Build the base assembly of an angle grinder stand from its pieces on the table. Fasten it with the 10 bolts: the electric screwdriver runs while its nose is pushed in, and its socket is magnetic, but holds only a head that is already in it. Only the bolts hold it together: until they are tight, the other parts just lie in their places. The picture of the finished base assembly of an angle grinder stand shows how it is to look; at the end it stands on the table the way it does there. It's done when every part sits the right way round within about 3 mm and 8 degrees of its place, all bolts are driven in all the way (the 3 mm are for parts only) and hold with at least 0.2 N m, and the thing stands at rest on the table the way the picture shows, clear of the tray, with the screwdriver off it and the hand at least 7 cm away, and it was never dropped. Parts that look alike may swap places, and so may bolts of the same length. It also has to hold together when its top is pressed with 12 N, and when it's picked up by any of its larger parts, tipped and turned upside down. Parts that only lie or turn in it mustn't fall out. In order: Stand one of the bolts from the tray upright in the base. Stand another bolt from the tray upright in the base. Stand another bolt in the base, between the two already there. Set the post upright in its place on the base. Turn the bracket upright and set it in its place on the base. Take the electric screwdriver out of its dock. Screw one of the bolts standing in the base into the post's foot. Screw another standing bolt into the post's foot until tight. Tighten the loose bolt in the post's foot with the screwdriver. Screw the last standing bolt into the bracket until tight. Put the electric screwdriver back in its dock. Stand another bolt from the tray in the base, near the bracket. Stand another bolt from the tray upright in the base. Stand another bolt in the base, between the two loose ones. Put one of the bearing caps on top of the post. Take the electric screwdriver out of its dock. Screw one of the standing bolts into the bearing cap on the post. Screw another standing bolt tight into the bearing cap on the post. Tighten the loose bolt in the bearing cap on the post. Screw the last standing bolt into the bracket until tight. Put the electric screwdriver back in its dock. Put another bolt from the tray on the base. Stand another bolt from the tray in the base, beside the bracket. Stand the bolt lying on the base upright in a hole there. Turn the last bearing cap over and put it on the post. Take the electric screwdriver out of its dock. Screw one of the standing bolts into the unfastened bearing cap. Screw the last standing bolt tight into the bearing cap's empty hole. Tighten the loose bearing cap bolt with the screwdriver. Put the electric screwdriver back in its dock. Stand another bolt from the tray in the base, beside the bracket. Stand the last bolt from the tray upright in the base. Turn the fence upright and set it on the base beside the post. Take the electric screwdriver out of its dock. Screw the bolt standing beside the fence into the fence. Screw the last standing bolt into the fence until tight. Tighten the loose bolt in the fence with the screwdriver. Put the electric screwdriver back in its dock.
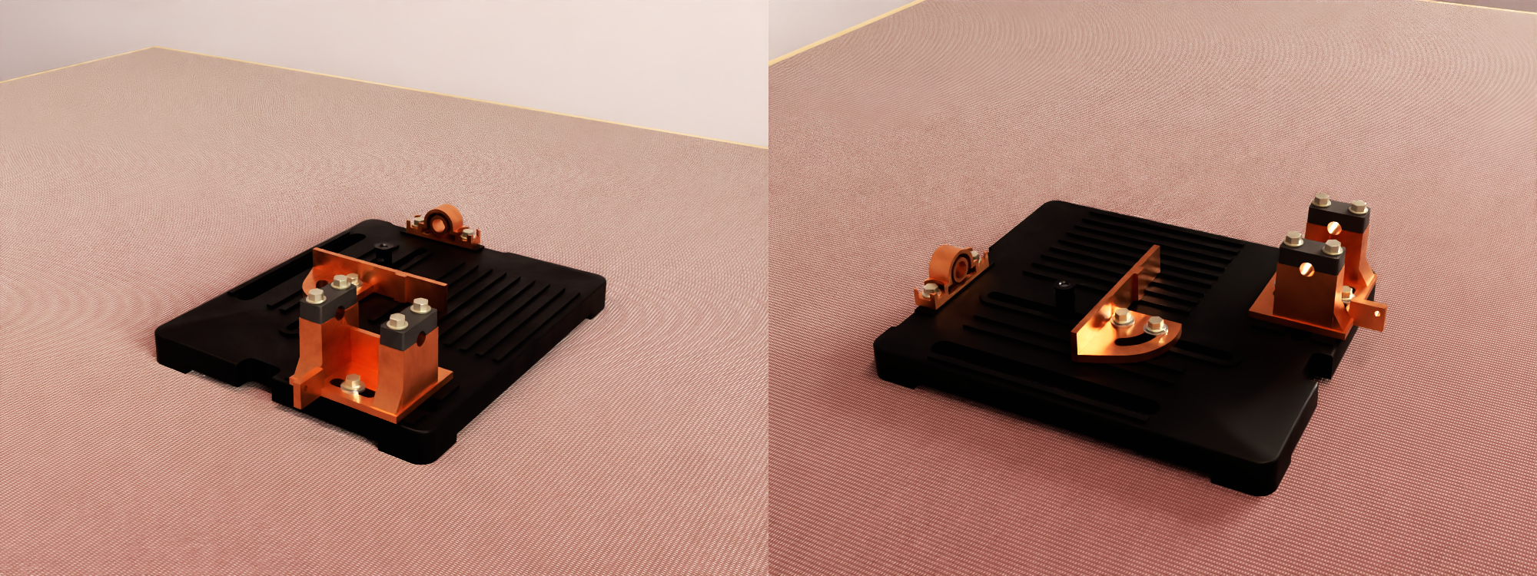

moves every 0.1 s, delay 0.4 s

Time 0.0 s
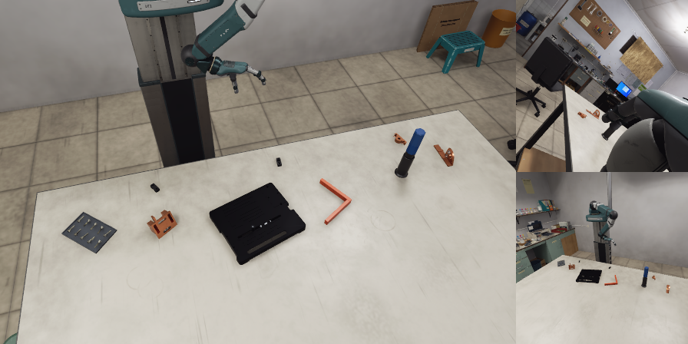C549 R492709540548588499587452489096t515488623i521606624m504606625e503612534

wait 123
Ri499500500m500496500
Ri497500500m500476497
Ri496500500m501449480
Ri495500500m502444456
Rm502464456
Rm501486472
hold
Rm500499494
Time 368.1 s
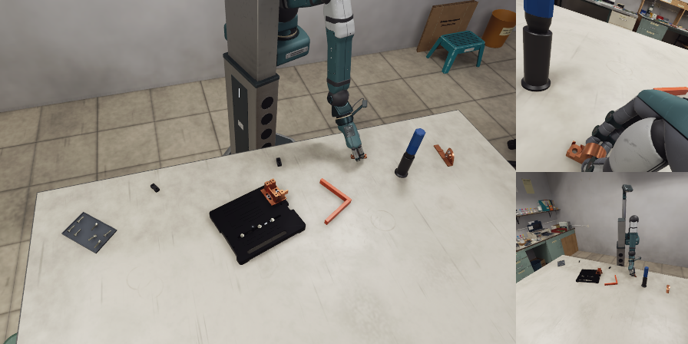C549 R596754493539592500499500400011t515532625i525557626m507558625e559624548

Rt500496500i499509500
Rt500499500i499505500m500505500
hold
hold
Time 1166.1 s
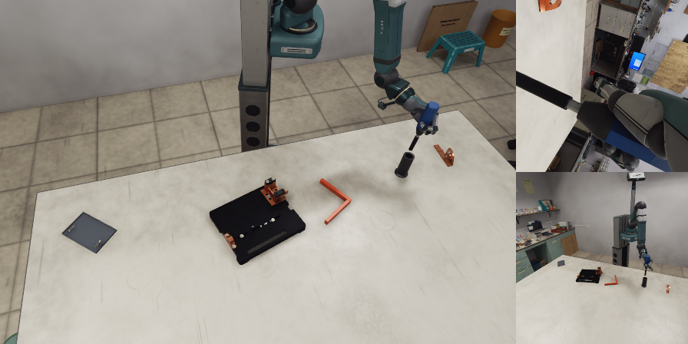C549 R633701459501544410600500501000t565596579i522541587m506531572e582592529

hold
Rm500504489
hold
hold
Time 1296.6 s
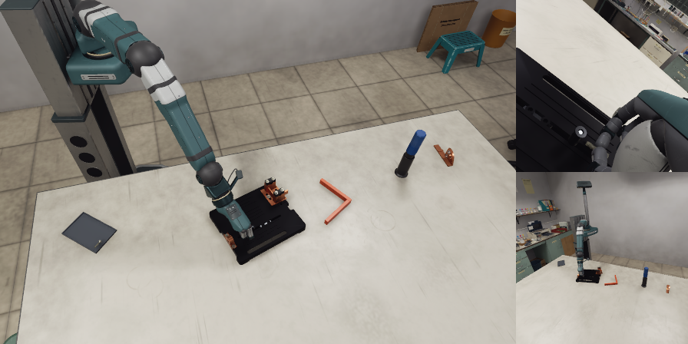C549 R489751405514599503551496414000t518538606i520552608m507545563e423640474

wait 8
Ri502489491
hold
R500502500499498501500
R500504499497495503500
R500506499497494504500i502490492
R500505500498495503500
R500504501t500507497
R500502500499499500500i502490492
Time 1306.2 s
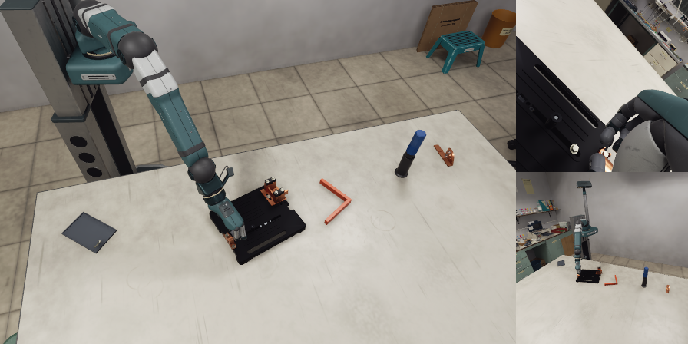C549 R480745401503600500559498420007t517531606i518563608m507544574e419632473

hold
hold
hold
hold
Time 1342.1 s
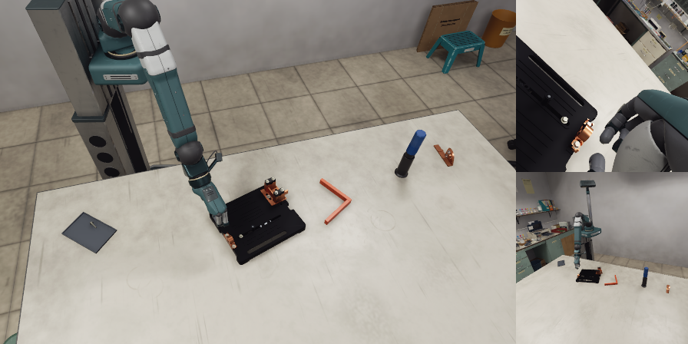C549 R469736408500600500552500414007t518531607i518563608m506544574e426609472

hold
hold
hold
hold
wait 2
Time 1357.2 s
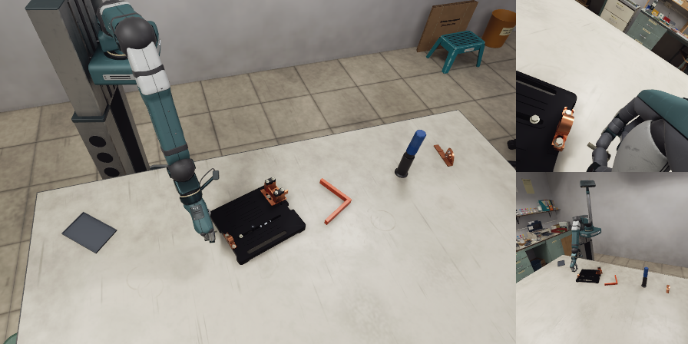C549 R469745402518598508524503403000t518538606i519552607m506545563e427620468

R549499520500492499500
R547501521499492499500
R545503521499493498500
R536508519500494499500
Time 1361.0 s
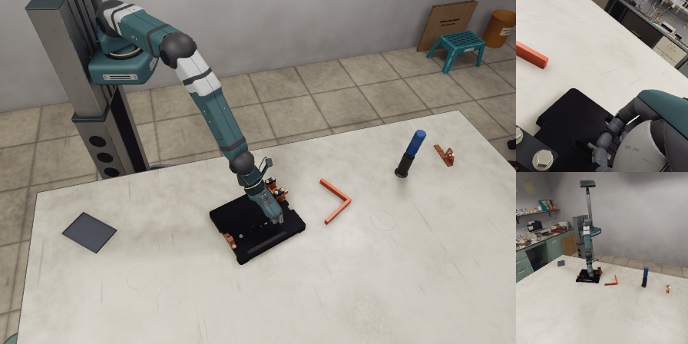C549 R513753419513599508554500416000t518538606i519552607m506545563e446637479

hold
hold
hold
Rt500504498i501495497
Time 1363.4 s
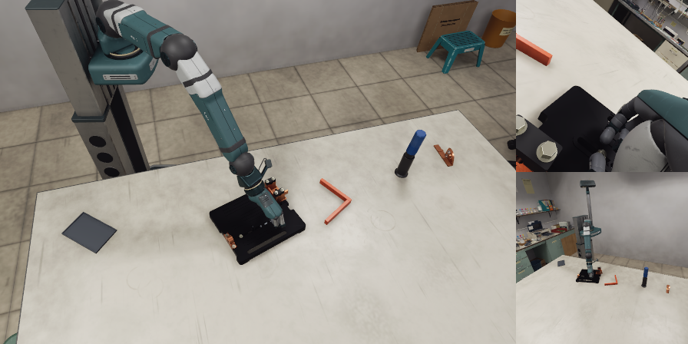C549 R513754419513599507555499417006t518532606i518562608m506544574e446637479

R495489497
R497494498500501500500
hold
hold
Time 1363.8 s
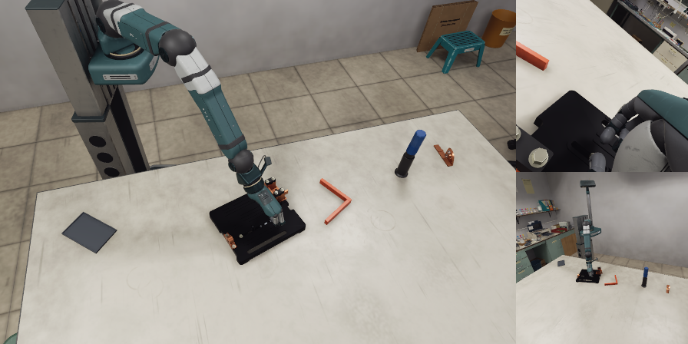C549 R512749418513599507555499416006t518532606i518562608m506544574e445632479

hold
hold
hold
hold
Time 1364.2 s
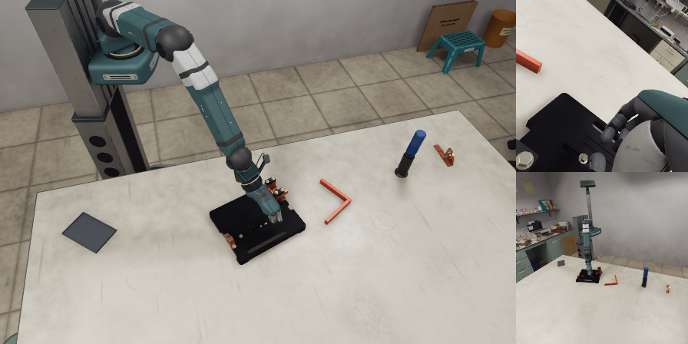C549 R511747417513599507554499416006t518532606i518562608m506544574e444630479

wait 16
R499500500500499501500t500501500i500499500
R498501499499497502500t500504499i500496499m500500499
R496503498497494504500t501508496i502492496m500500497
R494506498495490506500t502515493i503487493
R494508498494488507500t502514493i503488493m500500497
R495510499496490506500t502514493i502488494m500500497
R496510499497494504500t502513493i501489495m500500497
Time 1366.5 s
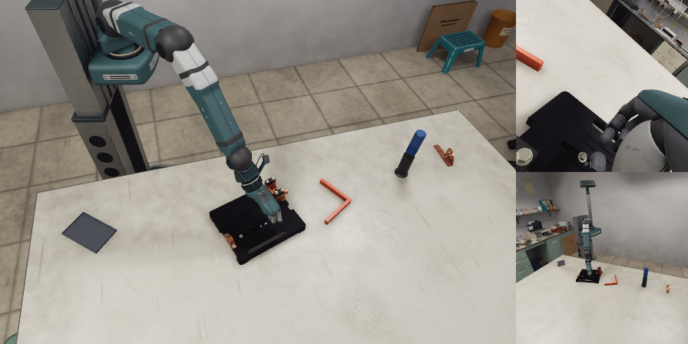C549 R510748417510599506558499418001t518535605i518559607m506544573e444631478

R498510499499497502500t501513492i500488494m500500497
R501508500t500495503i499504504m500500499
R505506503500499500500t500495503i499503503m500500506
R508503505500498500500
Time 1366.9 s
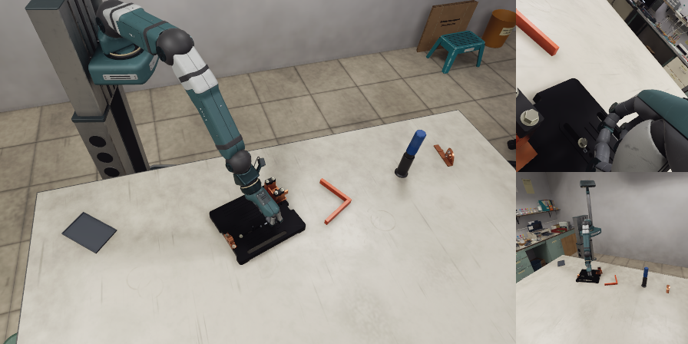C549 R508751416501600500568500427000t518543603i520553604m506544569e444633478

R509501506500498500500
R509499505500498500500t500499500
R508497505
R506494504t500497500i500503500
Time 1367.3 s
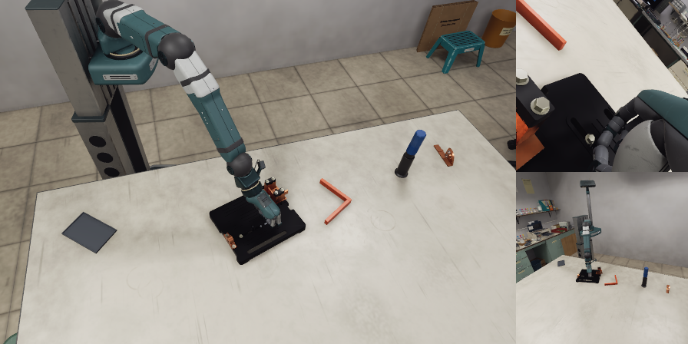C549 R509754417500600500569500428000t518539606i519556608m506543572e445636478

R503488502
R500485501t500494500i499506500
R500485500
R501488500
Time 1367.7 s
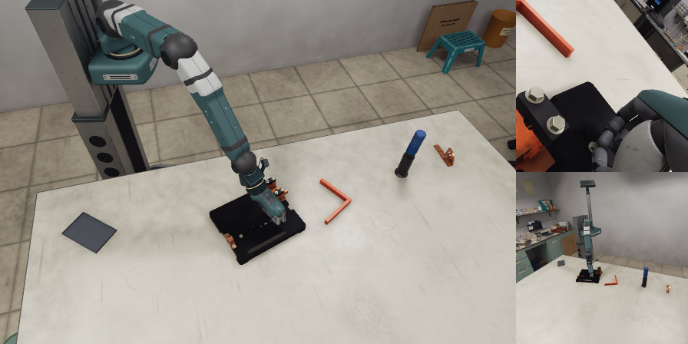C549 R512753419500600500571500429000t518537606i519557608m506544574e446636479

R501493500
hold
hold
hold
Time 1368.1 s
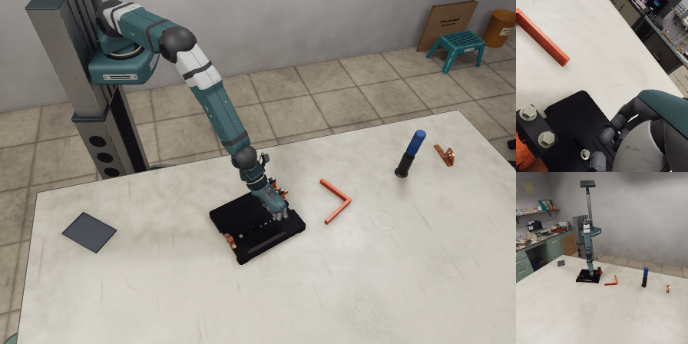C549 R513747419500600500571500429006t518532606i518562608m506544574e446631480

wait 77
Rt500499502i499502503
Rt501491510i498511512
Rt501476517i497527517
Rt498463515i497537512
Rt498468508i500530504
Rt498479501
Rt498490498i501505498
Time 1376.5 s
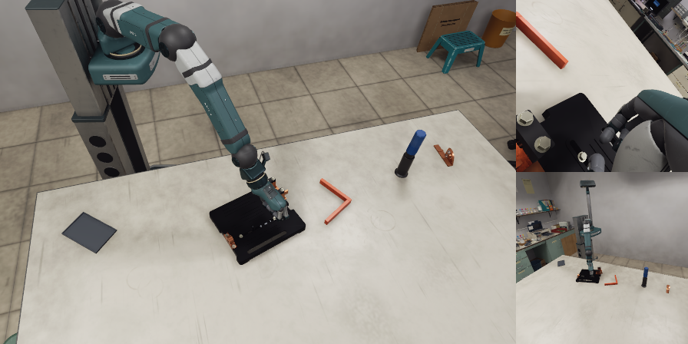C549 R513747419500600500571500429015t518527612i516569616m506544574e446631480

hold
hold
Rt500499500i500503499
hold
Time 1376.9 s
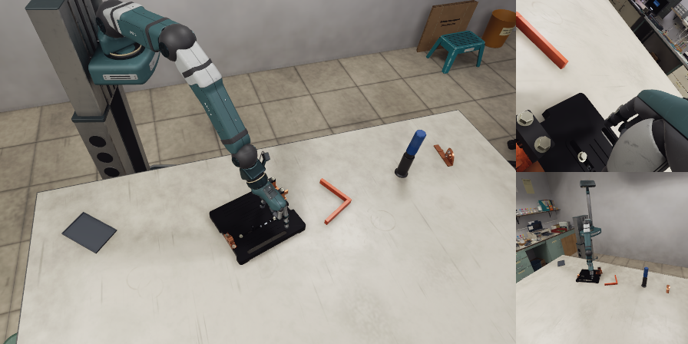C549 R513747419500600500571500429068t516491624i515604624m506544574e446631480

hold
hold
hold
hold
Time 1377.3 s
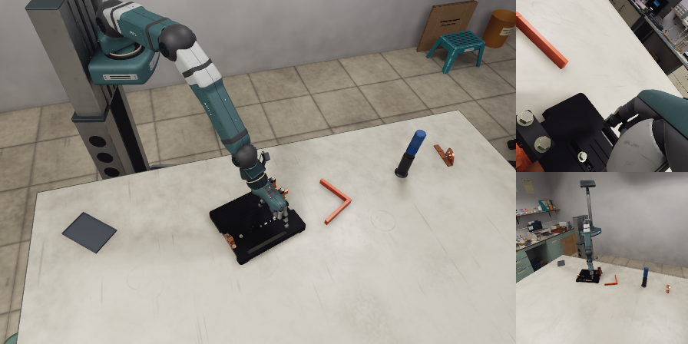C549 R513747419500600500571500429071t515487623i515602625m506544574e446631480

hold
R500498500t500502501i500499500
R500493500
R500486500t500506501i500494501
R501474501i500497500
R501463501t500507502i500498501
R501453500t500519503i500487502m500500498
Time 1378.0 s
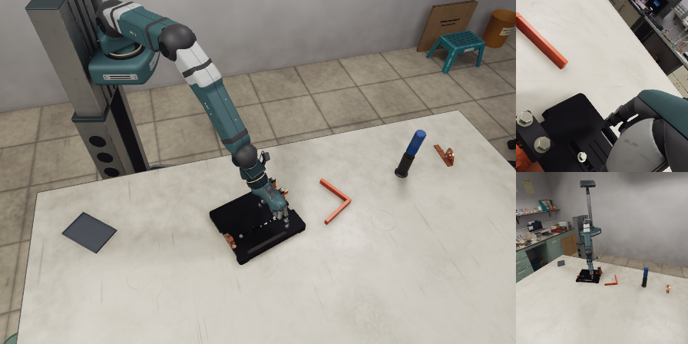C549 R513746419500600500571500429068t515489624i515601625m506544574e446630480

R501450500t500525502i500481501m500500497
R500448501t501535499i502468499m500500497
R500447501i502476498m500500497
R499447501t502528492i503473491m500500497
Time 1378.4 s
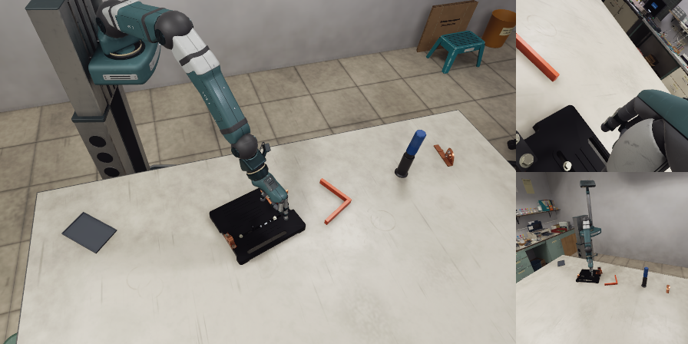C549 R513732419500600500571500429055t515498626i515593627m506544574e444619482

R499448500t503531485i504470483
R500452500t501518491i502483490m500499500
R500459500t499498500i499504501m500500504
R500471500t498489504i497512505m500499504
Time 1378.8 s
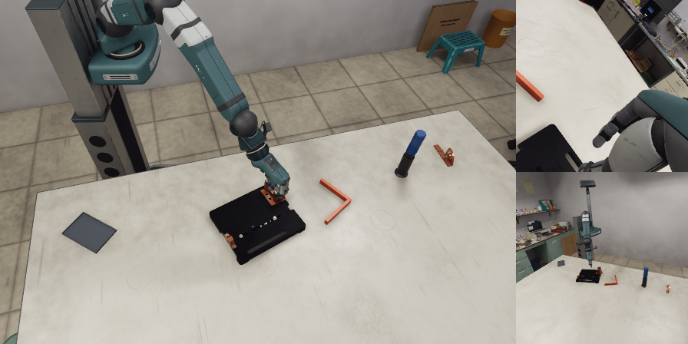C549 R513710419501600500571500429003t516533624i517559626m507544570e440604486

R500482500t499489504i498512505
R500492499t499491503i498509503m500500502
hold
hold
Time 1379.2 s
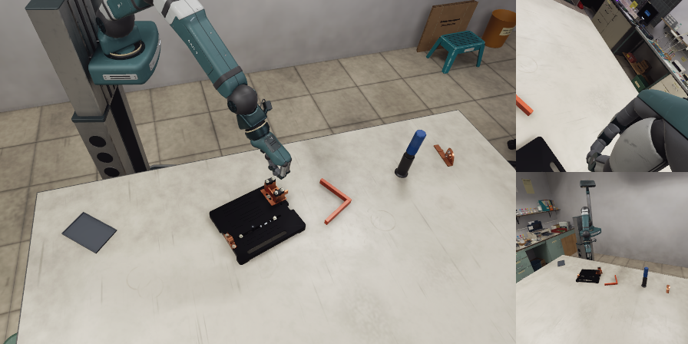C549 R513693420500600500571500429000t516539621i517555622m507543572e436595490

hold
hold
hold
hold
R502500503500499500500 B500500508
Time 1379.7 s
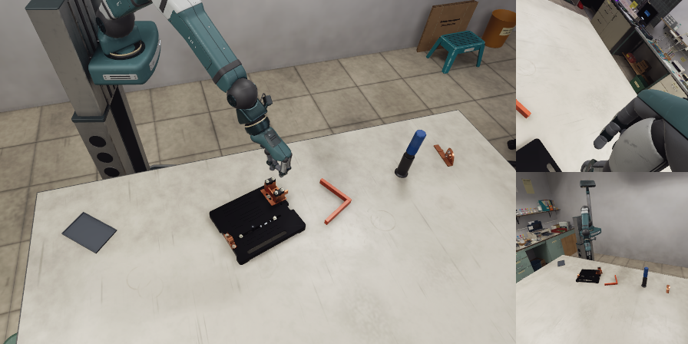C549 R513691419500600500571500429009t515530624i515564625m507543574e435594491

R509500511500497500500 B500500523
R519499524500495500500 B500500542
R525499535500493500500 B500500556
R524500537500493500500 B500500564
R517500530500495500500 B500500565
R508500517 B500500559
R499500499 B500500545
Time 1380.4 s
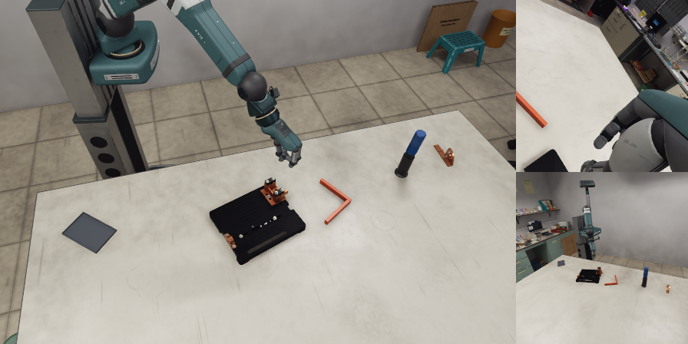C549 R526691438500600500579500439009t515530624i515564625m507543574e442594501

R492500480500503500500 B500500527
R487500463500506500500 B501500510
R485500458500508500500 B506500501
R486500465500506500500 B514500498
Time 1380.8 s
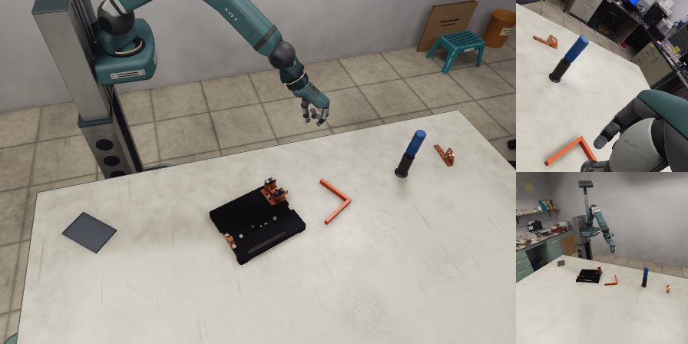C549 R546691477500600500591500459009t515530624i515564625m507543574e448594516

R492501478500504500500 B522500499
R497501489 B530500499
B537500500
B543500500
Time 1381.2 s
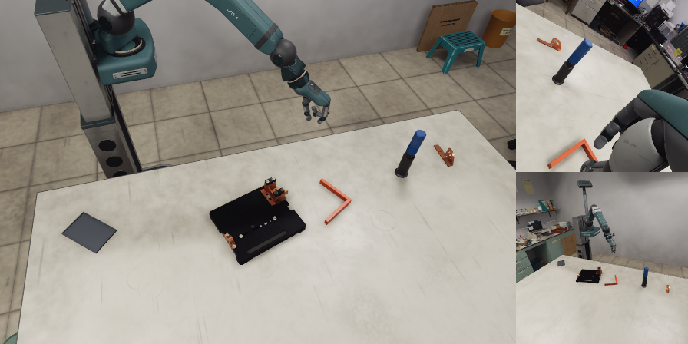C549 R544691468500600500589500454009t515530624i515564625m507543574e449594513

B550500500
B556500500
B561500500
B565500500
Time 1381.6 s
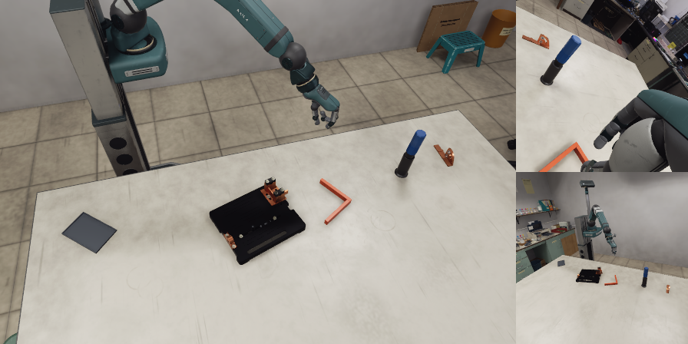C549 R554691468500600500588500452009t515530624i515564625m507543574e462594516

B570500500
B573500500
B574500501
B575500501
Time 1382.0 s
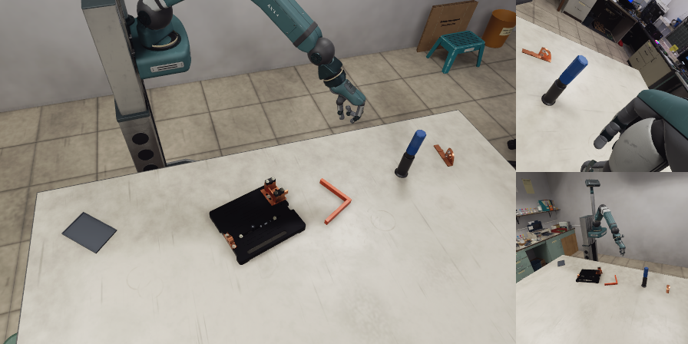C549 R577691475500600500588500453009t515530624i515564625m507543574e486594523

B576500500
B576500500
B575500500
B573500500
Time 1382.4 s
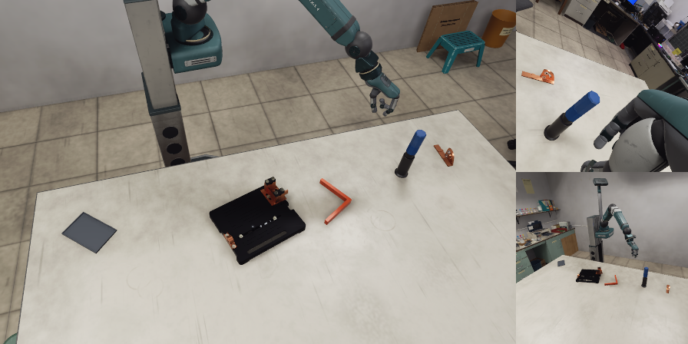C549 R606691484500600500588500453009t515530624i515564625m507543574e515594532

B570500500
B566500500
B561500501
B556500500
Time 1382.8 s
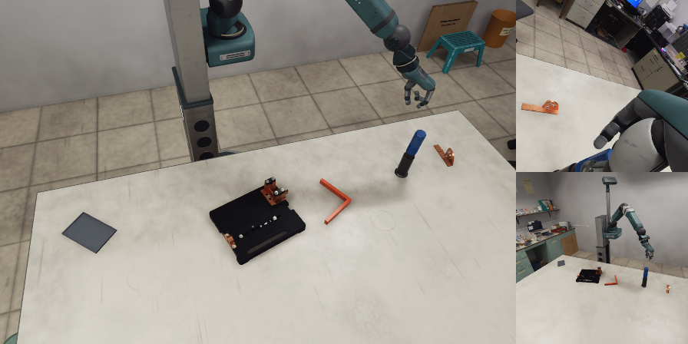C549 R639691495500600500588500453009t515530624i515564625m507543574e544594541

B550500500
B544500500
B537500501
B530500500
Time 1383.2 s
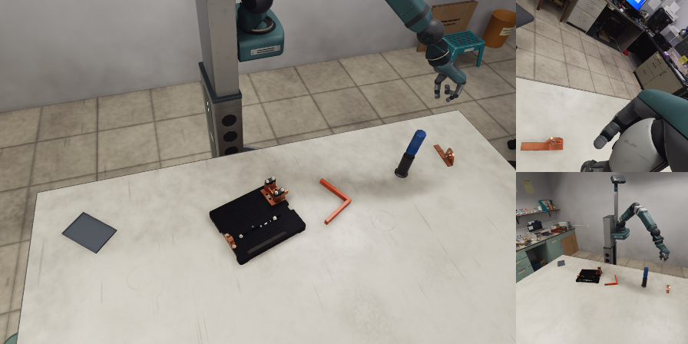C549 R661691501500600500588500453009t515530624i515564625m507543574e569594549

B522500500
B514500500
B507500500
hold
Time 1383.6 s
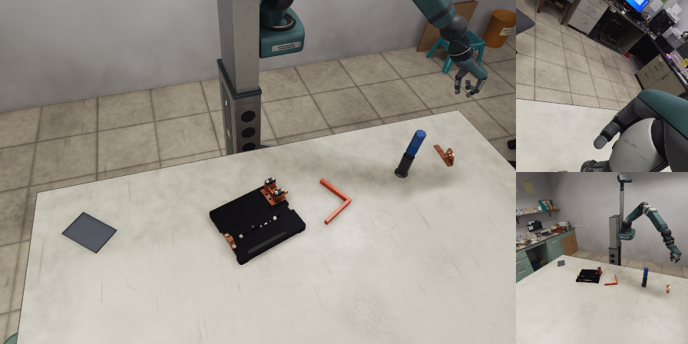C549 R678691507500600500588500453009t515530624i515564625m507543574e584594553

hold
hold
hold
hold
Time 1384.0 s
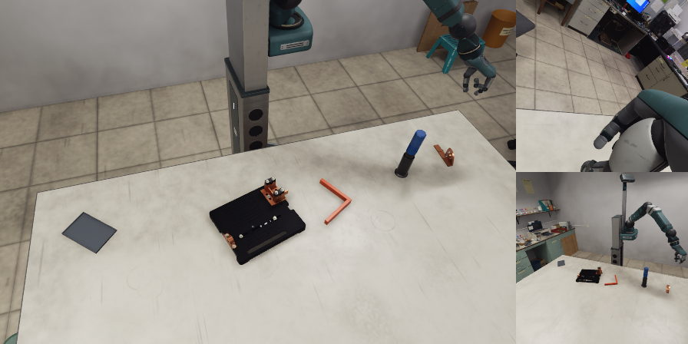C549 R682691508500600500588500453009t515530624i515564625m507543574e588594555

hold
hold
hold
hold
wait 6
